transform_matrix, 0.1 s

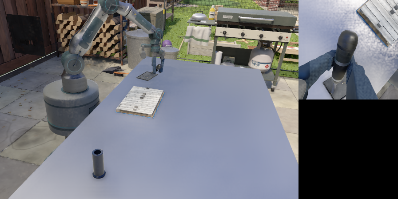R 482 287 70, 11 -29 -95, -87 -50 6, 26. Base. Camera 831 -1269 668, -21 87 -45, 97 26 4
matrix: 0.490 -0.865 0.105 0.482 -0.816 -0.498 -0.294 0.287 0.307 0.058 -0.950 0.070; gripper: 0.026
base: 0.000 0.000 0.000

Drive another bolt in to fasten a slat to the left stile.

matrix: 0.481 -0.870 0.103 0.472 -0.823 -0.489 -0.288 0.291 0.301 0.054 -0.952 0.072; gripper: 0.000
